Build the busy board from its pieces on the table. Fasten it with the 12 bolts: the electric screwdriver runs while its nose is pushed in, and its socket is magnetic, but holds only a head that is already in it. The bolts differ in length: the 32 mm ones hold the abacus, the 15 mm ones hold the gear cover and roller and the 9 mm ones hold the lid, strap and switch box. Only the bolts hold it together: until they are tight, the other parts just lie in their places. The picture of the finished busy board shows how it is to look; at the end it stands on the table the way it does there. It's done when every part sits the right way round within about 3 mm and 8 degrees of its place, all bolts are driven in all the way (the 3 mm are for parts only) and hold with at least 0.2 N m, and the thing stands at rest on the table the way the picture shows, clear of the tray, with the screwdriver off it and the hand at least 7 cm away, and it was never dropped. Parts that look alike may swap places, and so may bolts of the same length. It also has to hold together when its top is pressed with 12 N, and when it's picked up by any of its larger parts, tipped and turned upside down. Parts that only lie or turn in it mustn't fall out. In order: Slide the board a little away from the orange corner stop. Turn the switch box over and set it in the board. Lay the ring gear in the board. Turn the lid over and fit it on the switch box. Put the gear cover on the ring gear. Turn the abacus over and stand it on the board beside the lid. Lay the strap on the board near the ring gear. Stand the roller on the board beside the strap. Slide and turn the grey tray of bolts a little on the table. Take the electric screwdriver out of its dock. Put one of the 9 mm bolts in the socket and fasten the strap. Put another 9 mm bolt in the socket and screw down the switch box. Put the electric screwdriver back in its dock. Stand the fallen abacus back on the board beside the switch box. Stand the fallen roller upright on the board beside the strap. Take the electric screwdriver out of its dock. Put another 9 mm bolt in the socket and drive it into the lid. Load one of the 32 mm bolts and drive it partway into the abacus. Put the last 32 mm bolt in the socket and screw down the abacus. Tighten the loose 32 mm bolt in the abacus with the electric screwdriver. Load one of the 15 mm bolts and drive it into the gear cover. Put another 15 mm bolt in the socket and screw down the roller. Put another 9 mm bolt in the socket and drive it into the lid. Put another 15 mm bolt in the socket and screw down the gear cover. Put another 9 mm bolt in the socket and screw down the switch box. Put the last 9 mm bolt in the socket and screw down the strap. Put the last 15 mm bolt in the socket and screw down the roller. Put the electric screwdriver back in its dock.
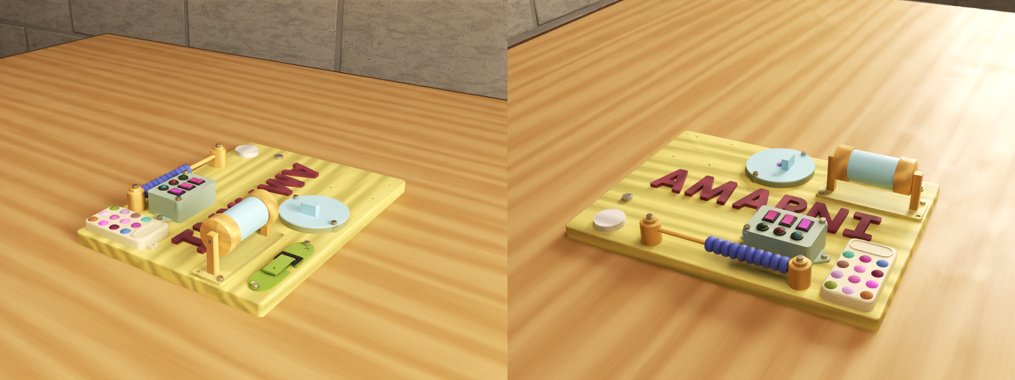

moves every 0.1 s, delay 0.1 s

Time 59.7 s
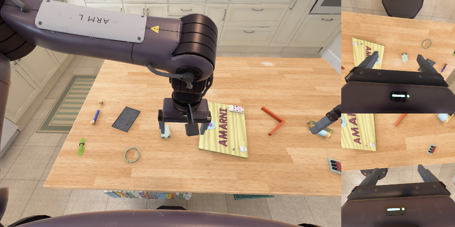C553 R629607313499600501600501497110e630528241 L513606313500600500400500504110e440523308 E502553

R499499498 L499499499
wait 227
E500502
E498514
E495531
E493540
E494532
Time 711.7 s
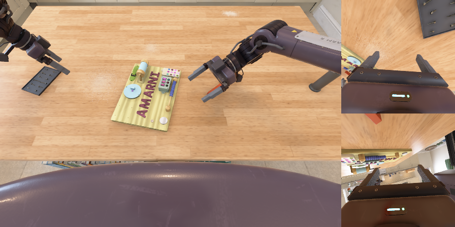C562 R526617339420549464533485407109e612553295 L387624372532594512434513574105e398542296 E500562

L451505495501479507500e495506496
Re497500503 L452505495501479507505
L455504496501481506500
L461504497501484505500e505513505
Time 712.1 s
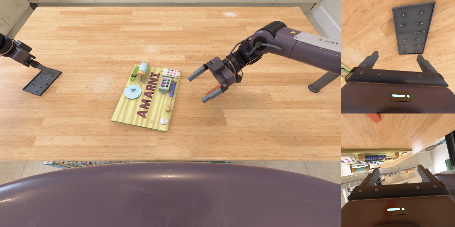C562 R526618339420549464533485407109e612553295 L365628371518596521414505550110e396546294 E500562

L473501499502488504500
L483500497502492503500
L492498498
L499499498
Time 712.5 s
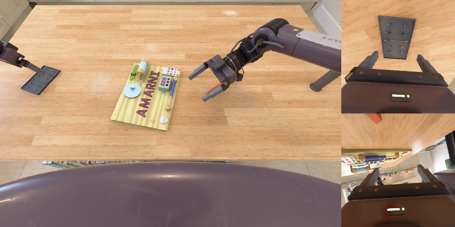C562 R526616339420549464533485407109e613553294 L354627370510596525407500536110e396547294 E500562

L503499499500500500500
hold
hold
hold
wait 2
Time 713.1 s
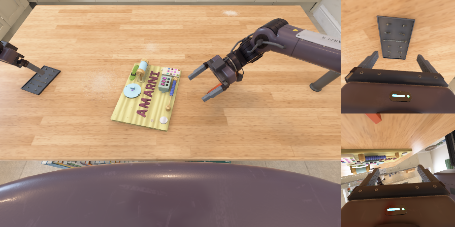C562 R526616339420549464533485407109e613553294 L354627371510596525407500536110e396548295 E500562

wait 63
L502501496
L503504494
L504509492
L506514490500499500500
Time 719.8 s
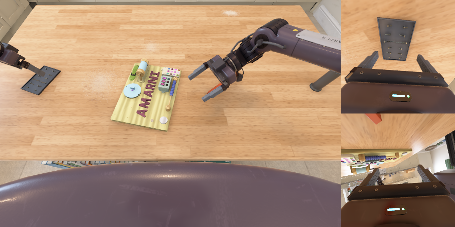C562 R526616339420549464533485407109e612553294 L354629370510596525407500536110e395548293 E500562

L506516490
L505514494
L505512497
L504511500
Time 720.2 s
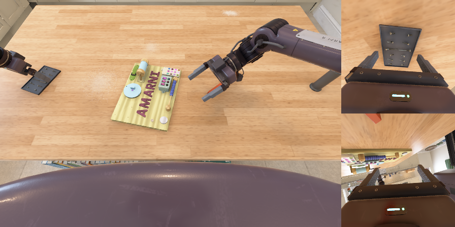C562 R526616339420549464533485407109e613553295 L356636367509596525406500535110e391549289 E500562

L503507501
L502504500
L502501499500500501500
hold
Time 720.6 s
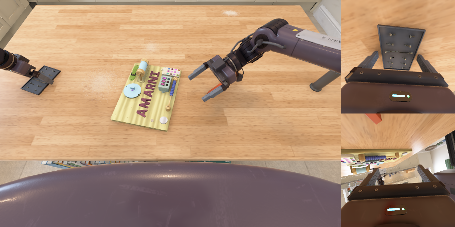C562 R526616339420549464533485407109e612553294 L356639368509597524406500535110e392552290 E500562

L501499498
hold
L501499498500500500460
L502498498500500500460
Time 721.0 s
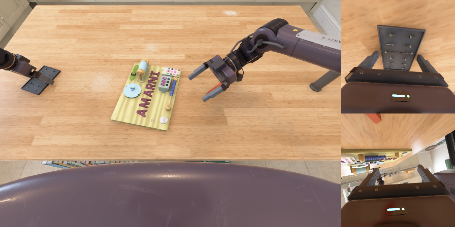C562 R526616339420549464533485407109e613553295 L356640368509597524406500535110e392552290 E500562

L502498498500500500460
hold
hold
L501499498500500500460
L502499498500500500490
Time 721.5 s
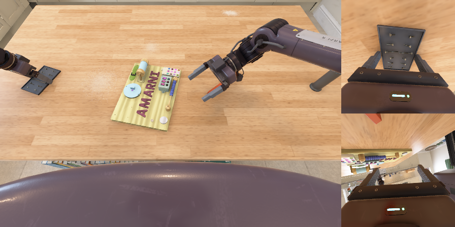C562 R526616339420549464533485407109e613553294 L356639368509597524406500535096e392552290 E500562

L502499498500500500490
L502499498500500500490
hold
hold
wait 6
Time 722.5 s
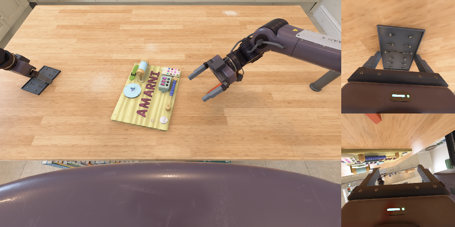C562 R526616339420549464533485407109e612553295 L356639368509597524406500535096e392552290 E500562

hold
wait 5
L502497498
L501497498500499500500
L501495497500498500500
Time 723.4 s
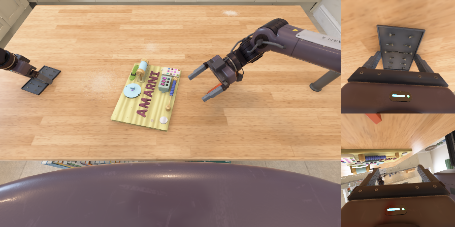C562 R526616339420549464533485407109e613553294 L356639368509597524406499535096e392552290 E500562

L501495495500495500500
L501494494501493500500
L500493492501491499500
L500493491500490500500
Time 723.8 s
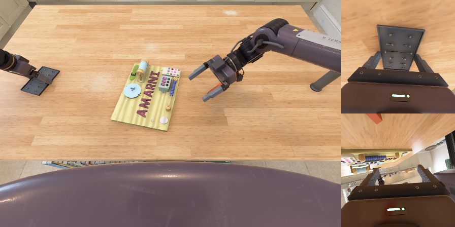C562 R526616339420549464533485407109e613553294 L356639366507597524404500528096e389551286 E500562

L501493492500489500500
L502494491501488500500
L501492489501487500500
L500493489501487500500
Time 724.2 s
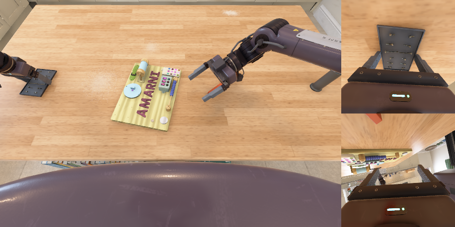C562 R526616339420549464533485407109e613553294 L356639363502597525401499510096e385550280 E500562

L499494490500487499500
L499496490500487499500
L500496491501487500500
L500496490500487501500
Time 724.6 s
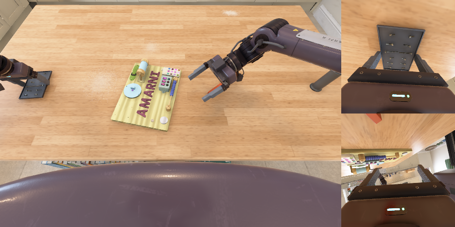C562 R526616339420549464533485407109e613553294 L355638359497597525401500490096e382550275 E500562

L499496491500488500500
L499497491500490500500
L500498493500492500500
L501497495501494500500
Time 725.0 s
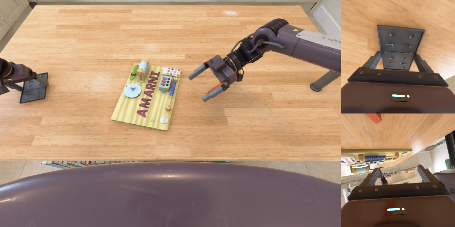C562 R526616339420549464533485407109e613553294 L354638356493597524404500472096e380551271 E500562

L501497496501496500500
L501498496
L501498497500499500500
L501497498
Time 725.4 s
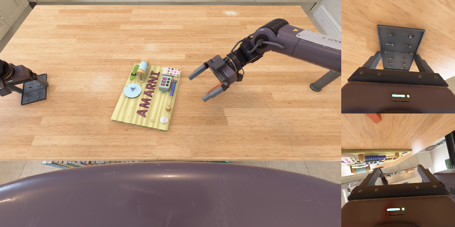C562 R526616339420549464533485407109e613553294 L354639355492597524405500467096e379551269 E500562

hold
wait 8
L501499499500500501514
hold
hold
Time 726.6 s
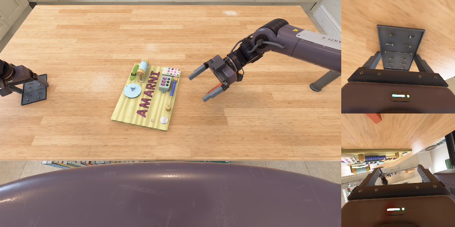C562 R526616339420549464533485407109e613553294 L354639355491597524406500467096e379551270 E500562

hold
hold
L501499498
L501498498
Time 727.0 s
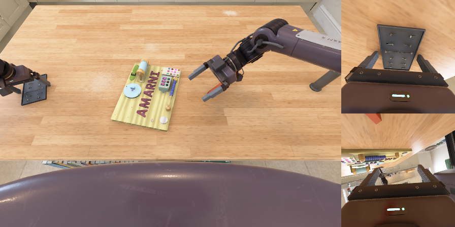C562 R526616339420549464533485407109e612553295 L354639355491597524406499467110e379551270 E500562

L501496498
L501494498
L501491498
L501485497
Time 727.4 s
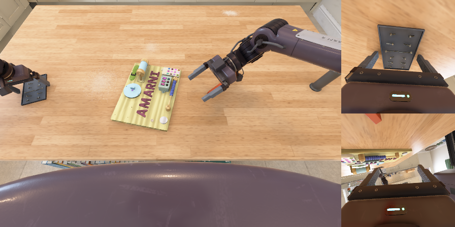C562 R526616339420549464533485407109e612553295 L354638355491597524406499467110e379551270 E500562

L502479496
L502479496
L502483497
L502489498500500499500
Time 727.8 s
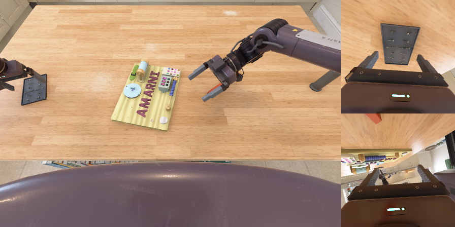C562 R526616339420549464533485407109e612553295 L354631354491597524406499467110e378549267 E500562

L501494499
hold
hold
hold
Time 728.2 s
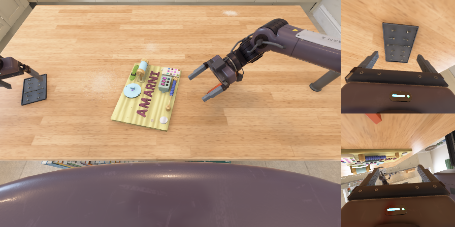C562 R526616339420549464533485407109e612553295 L354628354492597524406500467110e378549267 E500562

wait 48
R501498499e497496503 L501497499e502495504
R501492499e497490503 L501491499e502489504
R501483499e497483503 L501482499e501483504
R501477498e497477502 L501476498e501477504
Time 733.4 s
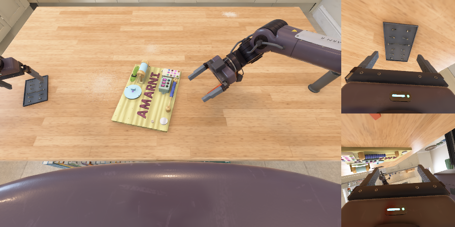C562 R526617339420549464533485407109e612554295 L354629354492597524406500467110e378549267 E500562

R501473498e497473502 L501473498e502473504
R501472499e497473503 L501472499e502472504
R500474499e496475503 L501474499e502475505
R500480499e496480503 L501479499e502480504
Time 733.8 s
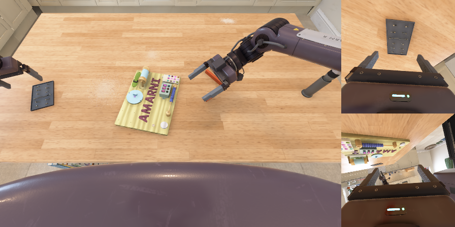C562 R526615339420549464533485407109e613553295 L354628354492597524406500467110e378548267 E500562

R501488499 L501486499
hold
hold
hold
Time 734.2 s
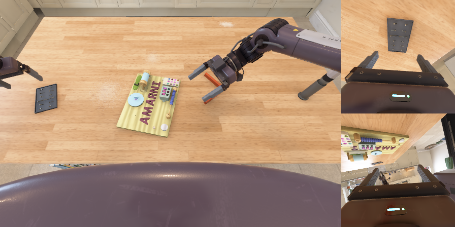C562 R526616339421549464533485407109e613552295 L354628354492597524406500467110e378547267 E500562

hold
hold
hold
L501499499
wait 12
R502499499499501499500
R506497499496504497500
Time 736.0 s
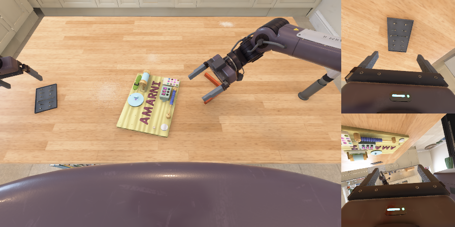C562 R526615339421549464533485407109e613552295 L354628354492597524406500467110e378547267 E500562

R511493500493508494500
R516489500488513490500
R522484501484518486500
R526481502481522484500
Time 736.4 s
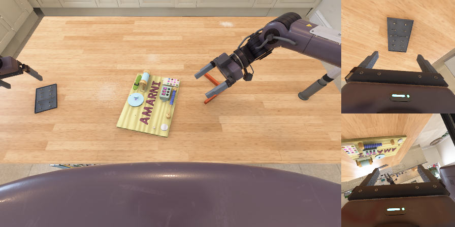C562 R531612340421554469515468406109e616551291 L354628354492597524406500467110e378547267 E500562

R529480502479524484500
R530481501479525485500
R532485501480526486500
R534489501480527487500
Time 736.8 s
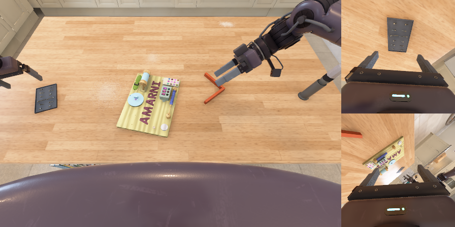C562 R544604342426564479472443423109e622548283 L354628354492597524406500467110e378547267 E500562

R536494502481528488494
R537498503481529489500
R538501503482530490490
R539502503483530491500
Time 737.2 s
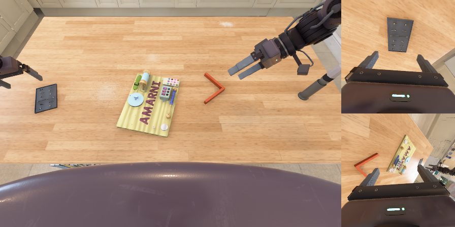C562 R560603344432572491435434463107e627547275 L354628354492597524406500467110e378547267 E500562

R540502503483531492495
R541501503484532493500
R541500503485532494496
R540500503485532495500
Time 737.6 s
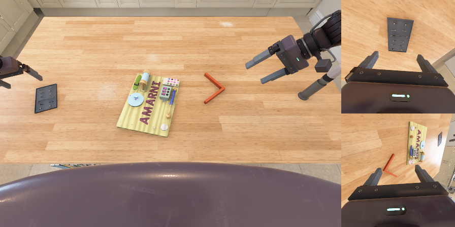C562 R578604345439579503422439515090e630547268 L354628354492597524406500467110e378547267 E500562

R539500502486533496496
R539500502487534497500
R540500501488534498496
R540500501489534499500
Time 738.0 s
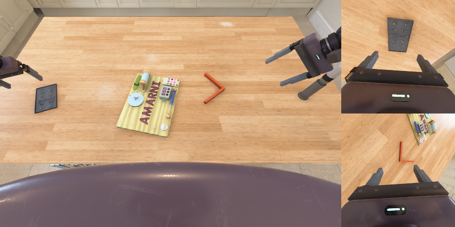C562 R596604347448584514440452563083e632548261 L354628354492597524406500467110e378547267 E500562

R540499502490534500496
R540499503490535501500
R540500504491536502495
R540500503493535502500
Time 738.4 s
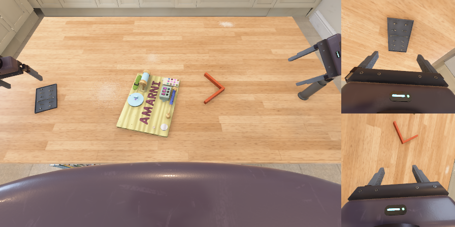C562 R614604348458587526483464592074e634548256 L354628354492597524406500467110e377547267 E500562

R540500502494535503496
R540500501495536505500
R539500502496536506497
R540500502497535507500
